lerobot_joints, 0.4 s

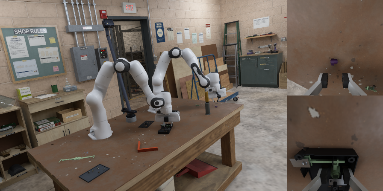R joints 42 33 3 125 -14 24 -60, 434 31 21, 3 -7 -100, 88 47 -1, 30. L joints -44 27 10 125 -10 28 -69, 524 663 70, 0 0 -100, -67 -74 0, 27. Camera 1510 -1163 643, -73 66 -21, 69 72 -13
{"right_j1.pos": 42.5, "right_j2.pos": 32.7, "right_j3.pos": 3.4, "right_j4.pos": 125.2, "right_j5.pos": -13.6, "right_j6.pos": 24.4, "right_j7.pos": -60.4, "right_grip.pos": 37, "left_j1.pos": -43.8, "left_j2.pos": 27.3, "left_j3.pos": 9.9, "left_j4.pos": 125.4, "left_j5.pos": -10.1, "left_j6.pos": 28.0, "left_j7.pos": -68.6, "left_grip.pos": 33}

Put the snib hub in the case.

{"right_j1.pos": 42.5, "right_j2.pos": 32.4, "right_j3.pos": 3.5, "right_j4.pos": 125.2, "right_j5.pos": -13.6, "right_j6.pos": 24.6, "right_j7.pos": -60.5, "right_grip.pos": 32, "left_j1.pos": -43.8, "left_j2.pos": 27.3, "left_j3.pos": 9.9, "left_j4.pos": 125.4, "left_j5.pos": -10.1, "left_j6.pos": 28.0, "left_j7.pos": -68.6, "left_grip.pos": 33}
